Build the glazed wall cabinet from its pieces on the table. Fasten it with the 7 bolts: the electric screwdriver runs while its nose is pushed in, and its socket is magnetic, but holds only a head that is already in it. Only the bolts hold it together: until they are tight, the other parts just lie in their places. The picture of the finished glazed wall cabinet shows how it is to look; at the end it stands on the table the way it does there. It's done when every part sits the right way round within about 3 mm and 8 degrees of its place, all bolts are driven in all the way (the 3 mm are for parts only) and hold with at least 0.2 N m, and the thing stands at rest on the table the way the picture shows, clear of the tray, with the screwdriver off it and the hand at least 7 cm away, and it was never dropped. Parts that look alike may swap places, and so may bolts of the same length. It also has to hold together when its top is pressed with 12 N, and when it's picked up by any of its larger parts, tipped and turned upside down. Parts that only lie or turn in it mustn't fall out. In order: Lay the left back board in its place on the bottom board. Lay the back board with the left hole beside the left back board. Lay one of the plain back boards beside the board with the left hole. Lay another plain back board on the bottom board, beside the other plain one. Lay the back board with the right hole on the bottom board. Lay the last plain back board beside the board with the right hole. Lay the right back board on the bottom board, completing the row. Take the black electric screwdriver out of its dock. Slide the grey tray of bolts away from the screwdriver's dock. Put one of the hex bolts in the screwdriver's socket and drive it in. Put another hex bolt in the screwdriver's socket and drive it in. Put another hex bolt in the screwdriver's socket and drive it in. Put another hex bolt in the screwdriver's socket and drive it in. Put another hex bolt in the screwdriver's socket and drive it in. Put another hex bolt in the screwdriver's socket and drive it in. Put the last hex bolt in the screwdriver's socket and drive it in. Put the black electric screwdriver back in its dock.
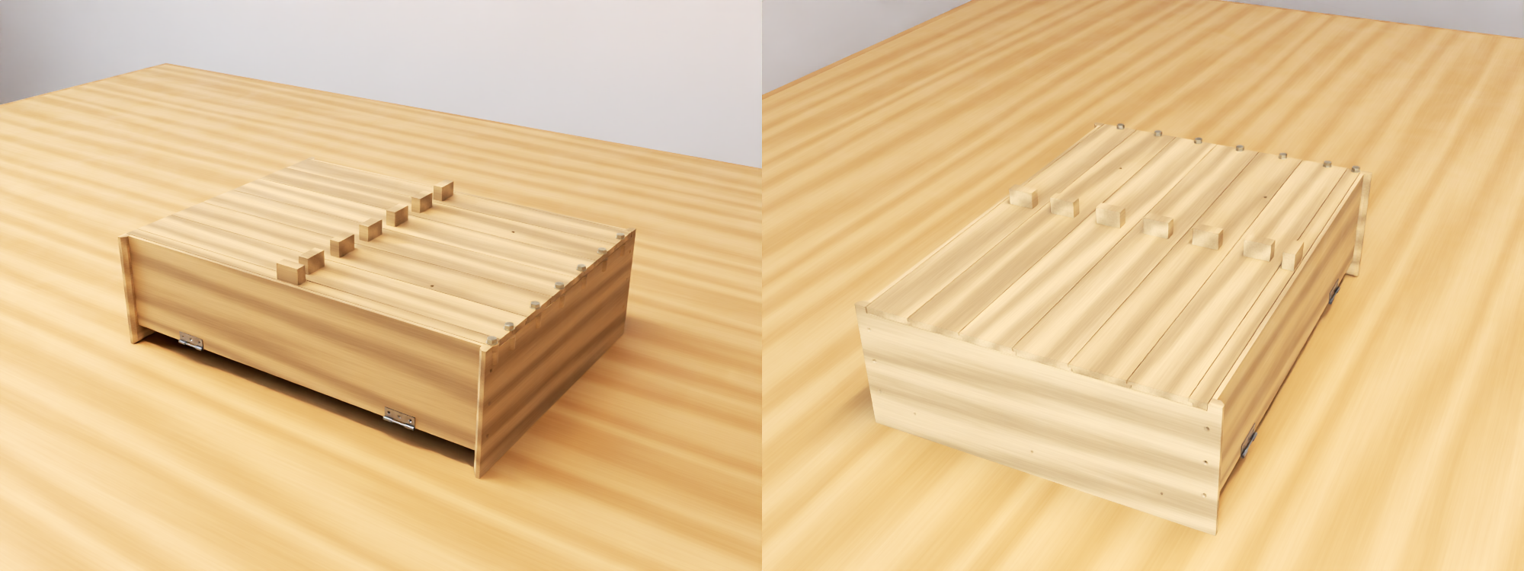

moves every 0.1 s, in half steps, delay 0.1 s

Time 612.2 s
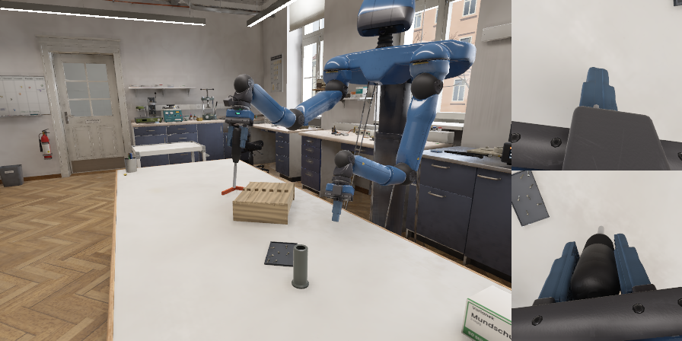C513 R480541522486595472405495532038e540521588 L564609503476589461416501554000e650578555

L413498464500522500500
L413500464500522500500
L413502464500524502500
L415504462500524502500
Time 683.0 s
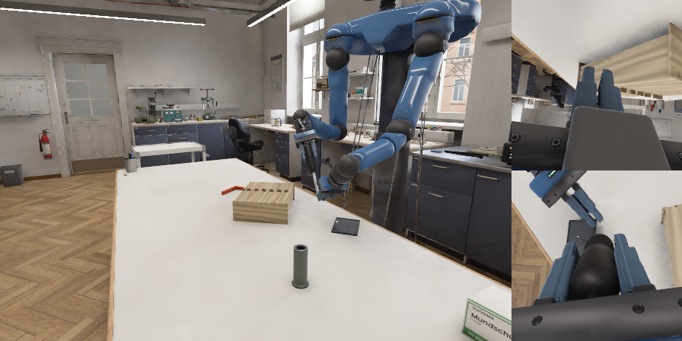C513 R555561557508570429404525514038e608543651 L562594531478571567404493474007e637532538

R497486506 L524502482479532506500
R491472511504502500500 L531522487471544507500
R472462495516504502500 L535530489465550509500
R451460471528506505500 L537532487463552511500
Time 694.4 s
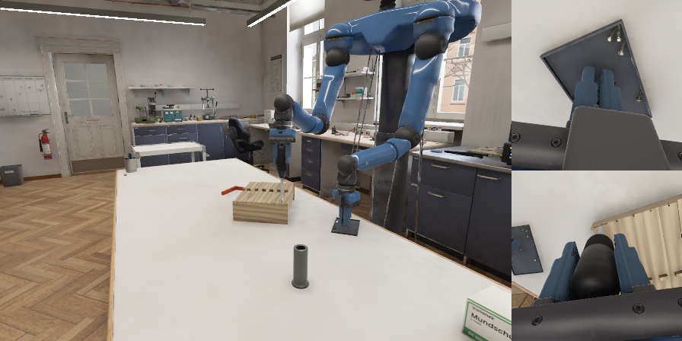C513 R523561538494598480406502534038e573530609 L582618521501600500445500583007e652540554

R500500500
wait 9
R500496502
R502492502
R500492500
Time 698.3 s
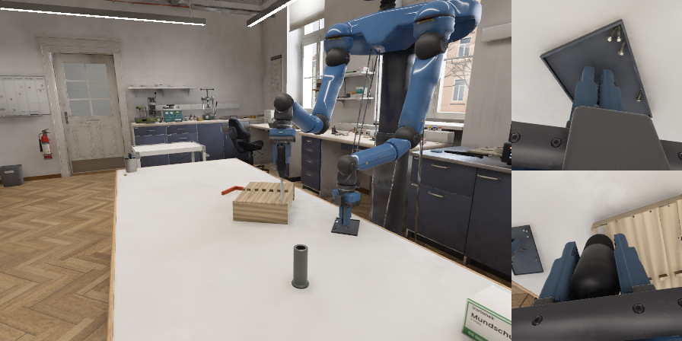C513 R522560537494598480406502534038e573529609 L582618521501600500445500583007e652540554

R502500502
hold
hold
hold
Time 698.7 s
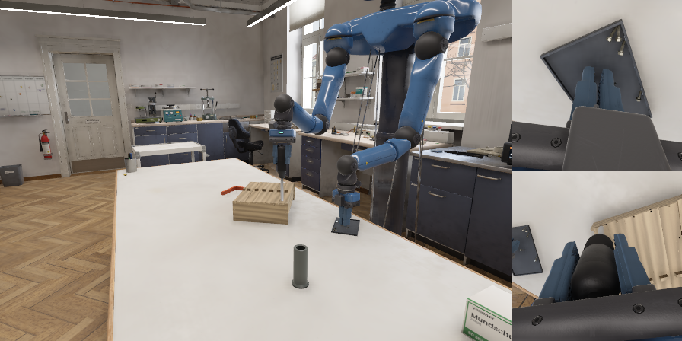C513 R523561537494598480406502534038e573530609 L582618521501600500445500583007e652540554

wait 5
R502492500
R502486502
R506484505
R507486509
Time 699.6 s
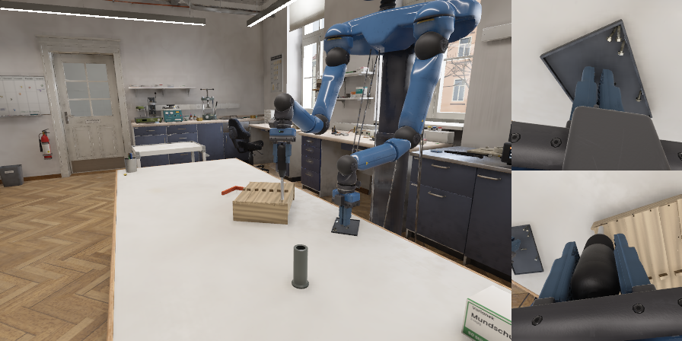C513 R523559538494598480406502534038e573530609 L582618521501600500445500583007e652540554

R507492509
hold
hold
hold
hold
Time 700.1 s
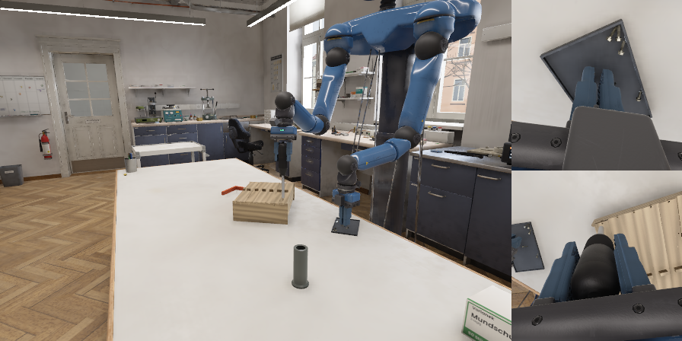C513 R524558539494598480406502534038e573530609 L582618521501600500445500583007e652540554

hold
hold
hold
hold
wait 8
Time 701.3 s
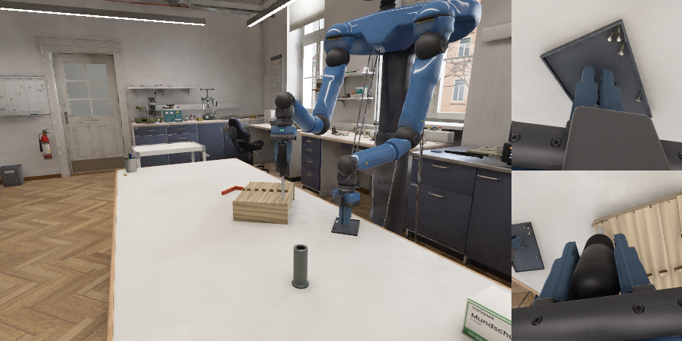C513 R524558539494598480406502534038e573530609 L582618521501600500445500583007e652540554

hold
hold
hold
hold
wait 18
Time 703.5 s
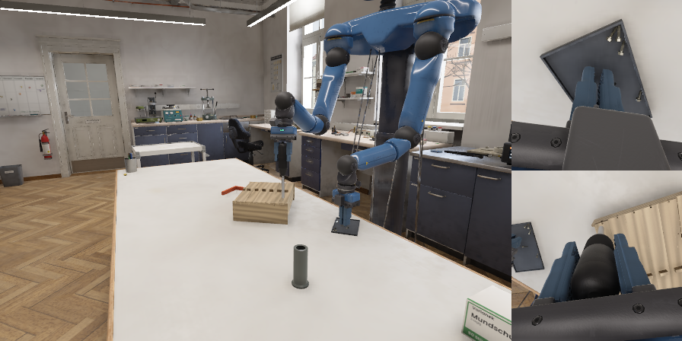C513 R524558539494598480406502534038e573530609 L582618521501600500445500583007e652540554

hold
hold
hold
hold
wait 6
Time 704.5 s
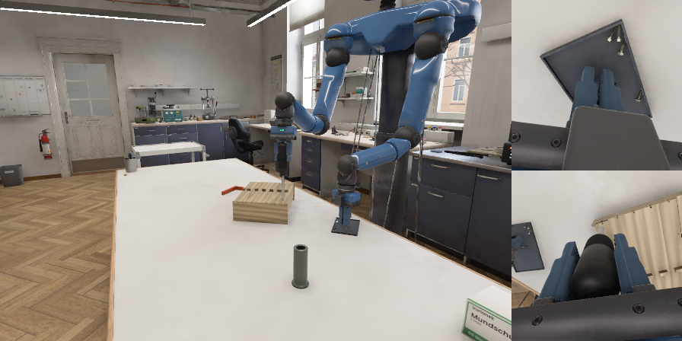C513 R524558539494598480406502534038e573530609 L582618521501600500445500583007e652540554

hold
hold
hold
hold
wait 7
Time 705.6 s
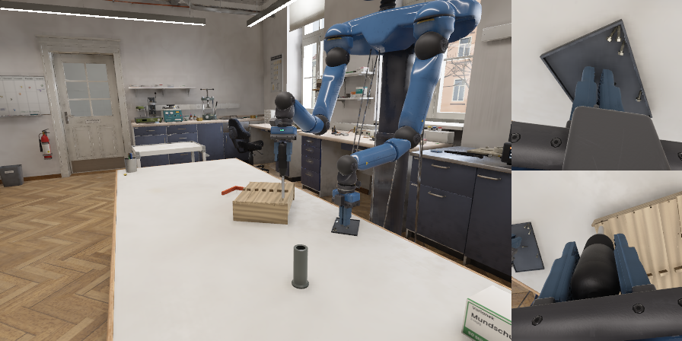C513 R524558539494598480406502534038e573530609 L582618521501600500445500583007e652540554

hold
hold
hold
hold
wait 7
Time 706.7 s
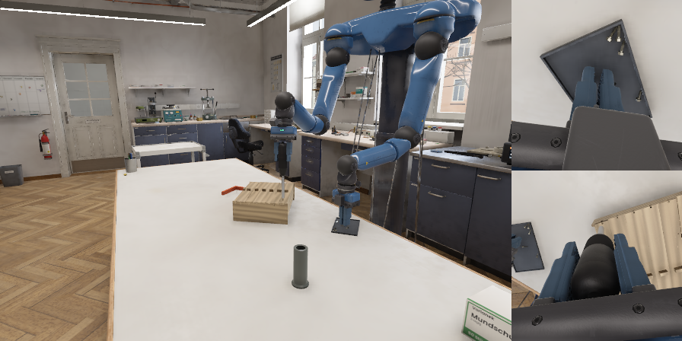C513 R524558539494598480406502534038e573530609 L582618521501600500445500583007e652540554

hold
hold
hold
hold
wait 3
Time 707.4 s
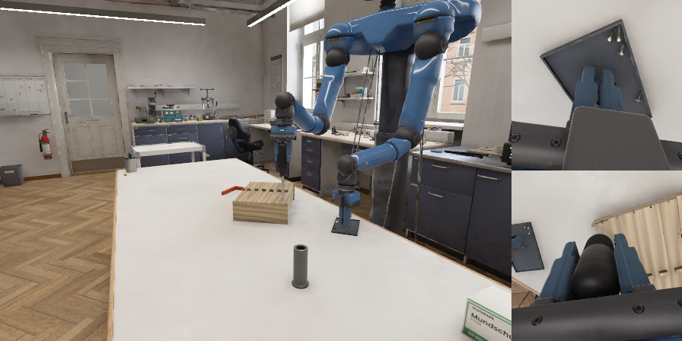C513 R524558539494598480406502534038e573530609 L582618521501600500445500583007e652540554

hold
hold
hold
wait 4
R498496500
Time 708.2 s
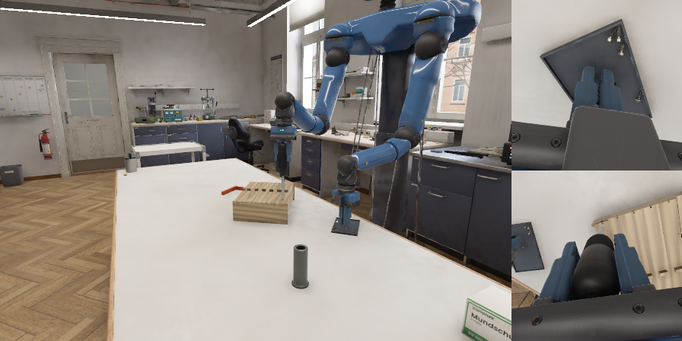C513 R524558539494598480406502534038e573530609 L582618521501600500445500583007e652540554

R498496498
R496500496
R496504496
R498504498
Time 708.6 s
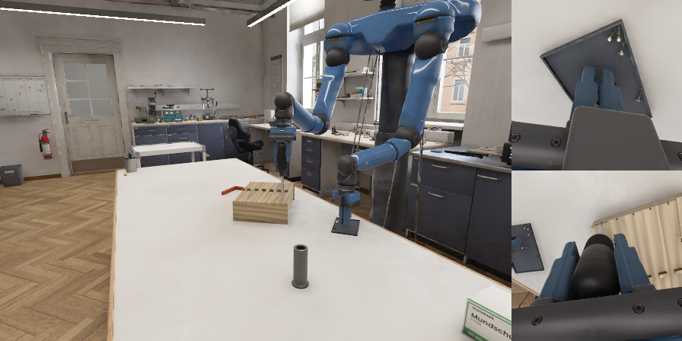C513 R523559538494598480406502534038e573530609 L582618521501600500445500583007e652540554

R500502500
R500502500
R500502500
R500502500
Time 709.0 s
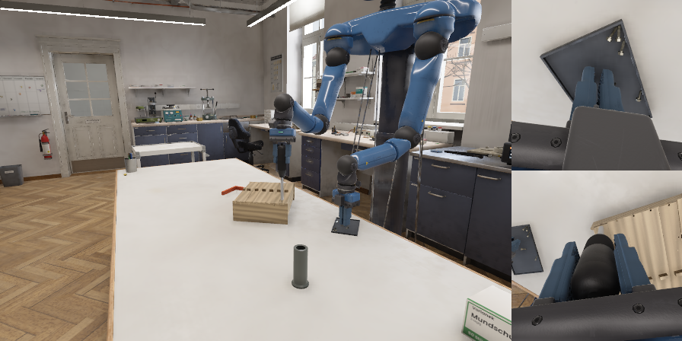C513 R523560537494598480406502534038e573530609 L582618521501600500445500583007e652540554

R500502500
hold
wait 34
R502498500
R502500500
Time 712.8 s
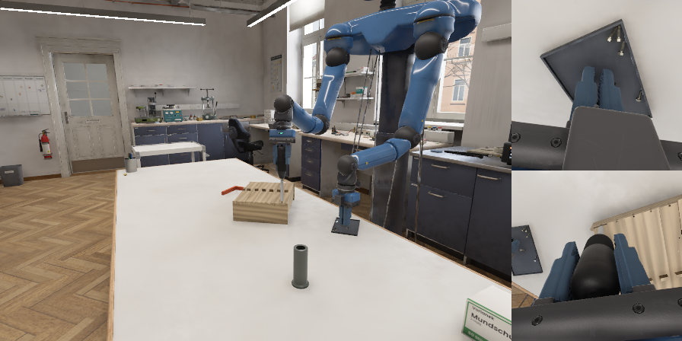C513 R523561537494598480406502534038e573530609 L582618521501600500445500583007e652540554

R500502500
hold
R502500500
hold
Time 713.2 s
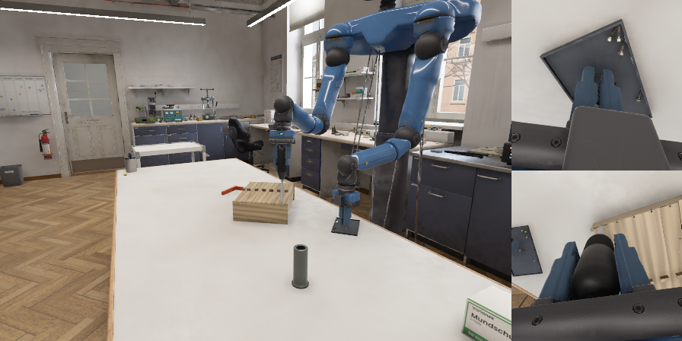C513 R523562537494598480406502534038e573530609 L582618521501600500445500583007e652540554

hold
hold
R502498502
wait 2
R500498500500500498500
